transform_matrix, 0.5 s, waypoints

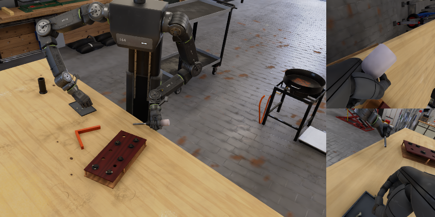R 253 -220 804, -35 14 -93, 40 92 -1, 0, tips 15 33 90, 16 44 92, 5 36 58, -9 34 52, -18 33 47. L 360 199 828, 99 4 12, -9 -42 90, 0, tips 30 -53 86, 17 -30 59, 4 -29 59, -8 -25 55, -18 -25 53. Base. Camera 1541 431 1787, -81 -14 -57, -22 97 8
right matrix: -0.847 0.400 -0.348 0.253 0.374 0.916 0.144 -0.220 0.377 -0.009 -0.926 0.804; gripper: 0.000; thumb: 0.015 0.033 0.090; index: 0.016 0.044 0.092; middle: 0.005 0.036 0.058; ring: -0.009 0.034 0.052; little: -0.018 0.033 0.047
left matrix: -0.087 -0.089 0.992 0.360 0.907 -0.419 0.042 0.199 0.412 0.904 0.117 0.828; gripper: 0.000; thumb: 0.030 -0.053 0.086; index: 0.017 -0.030 0.059; middle: 0.004 -0.029 0.059; ring: -0.008 -0.025 0.055; little: -0.018 -0.025 0.053
base: 0.000 0.000 0.000

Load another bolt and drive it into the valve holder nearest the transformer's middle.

right matrix: -0.638 0.726 -0.257 0.273 0.673 0.688 0.271 -0.133 0.374 0.000 -0.927 0.813; thumb: 0.016 0.035 0.089; index: 0.016 0.043 0.092; ring: -0.009 0.034 0.051
left matrix: -0.083 -0.082 0.993 0.360 0.908 -0.417 0.042 0.192 0.411 0.905 0.109 0.822; thumb: 0.029 -0.055 0.085; index: 0.018 -0.039 0.047; middle: 0.004 -0.037 0.049; ring: -0.009 -0.035 0.044; little: -0.019 -0.033 0.038
